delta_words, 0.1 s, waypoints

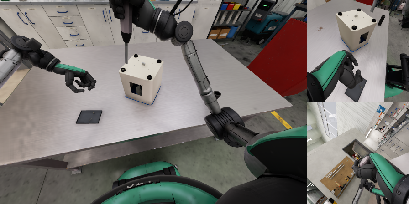R -123 40 340, -89 -20 -41, -36 -27 90, 0, tips 36 65 102, 20 36 70, 5 35 71, -9 30 68, -21 28 67. L -281 348 301, 32 76 -56, -64 -26 -72, 4, tips 17 -33 107, 18 -61 108, 6 -43 74, -10 -40 66, -22 -39 59. Base. Camera 509, 3 81 59, 100 -3 0

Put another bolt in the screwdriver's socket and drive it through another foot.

R right 9 near 4 tipright 3t497507496i501506482m499507485r499510480l498512479 L left 2 down 13 near 6 tipaway 3 cw 7 tipleft 1 close 1t500500500i501500500m500500499r500501499l500500500 B500501500
